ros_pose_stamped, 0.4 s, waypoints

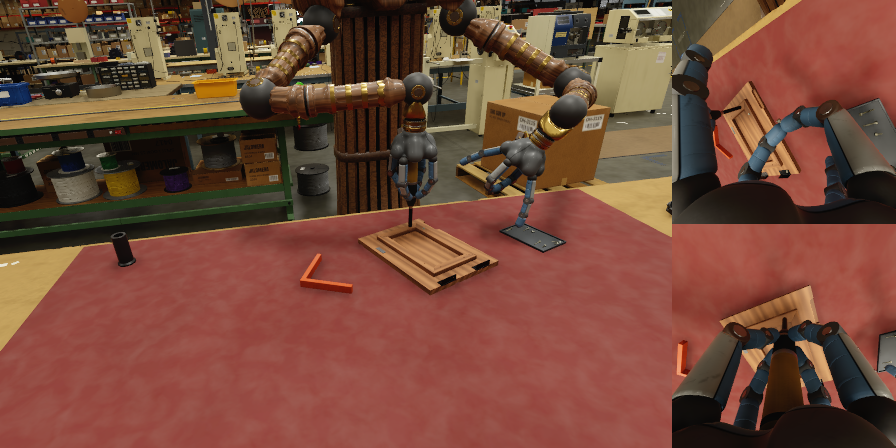R 556 -79 139, -3 -1 -100, 71 70 -3, 24, tips 0 -22 178, 24 -3 178, 3 21 178, -20 2 178. L 577 153 121, -32 -47 -83, -50 82 -27, 0, tips 0 7 162, 123 0 174, 0 -8 162, -123 0 173. Base. Camera 1595 -454 589, -89 13 -44, 17 98 -5
right_pose: {position: {x: 0.5561, y: -0.0785, z: 0.1388}, orientation: {x: -0.385, y: -0.923, z: 0.010, w: 0.012}}
right_gripper: {position: 0.0243}
right_thumb: {thumb_x: 0.0000, thumb_y: -0.0224, thumb_z: 0.1784}
right_index: {index_x: 0.0237, index_y: -0.0026, index_z: 0.1780}
right_middle: {middle_x: 0.0032, middle_y: 0.0215, middle_z: 0.1776}
right_ring: {ring_x: -0.0201, ring_y: 0.0024, ring_z: 0.1782}
left_pose: {position: {x: 0.5769, y: 0.1532, z: 0.1211}, orientation: {x: 0.220, y: -0.930, z: 0.199, w: 0.219}}
left_gripper: {position: 0.0000}
left_thumb: {thumb_x: 0.0000, thumb_y: 0.0075, thumb_z: 0.1620}
left_index: {index_x: 0.1231, index_y: 0.0002, index_z: 0.1736}
left_middle: {middle_x: 0.0000, middle_y: -0.0076, middle_z: 0.1619}
left_ring: {ring_x: -0.1233, ring_y: 0.0000, ring_z: 0.1734}
base: {forward: 0.0000, left: 0.0000, turn_left: 0.000}

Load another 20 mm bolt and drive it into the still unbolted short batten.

right_pose: {position: {x: 0.5558, y: -0.0792, z: 0.1322}, orientation: {x: -0.386, y: -0.922, z: 0.011, w: 0.011}}
right_gripper: {position: 0.0092}
right_thumb: {thumb_x: 0.0010, thumb_y: 0.0046, thumb_z: 0.1614}
right_index: {index_x: -0.0142, index_y: 0.0034, index_z: 0.1511}
right_middle: {middle_x: -0.0033, middle_y: -0.0145, middle_z: 0.1516}
right_ring: {ring_x: 0.0165, ring_y: -0.0037, ring_z: 0.1520}
left_pose: {position: {x: 0.5518, y: 0.1268, z: 0.1277}, orientation: {x: 0.414, y: -0.805, z: 0.209, w: 0.369}}
left_thumb: {thumb_x: 0.0000, thumb_y: 0.0057, thumb_z: 0.1607}
left_middle: {middle_x: 0.0000, middle_y: -0.0037, middle_z: 0.1590}
left_ring: {ring_x: -0.1231, ring_y: 0.0000, ring_z: 0.1737}
base: {forward: -0.0001, left: 0.0001, turn_left: 0.000}
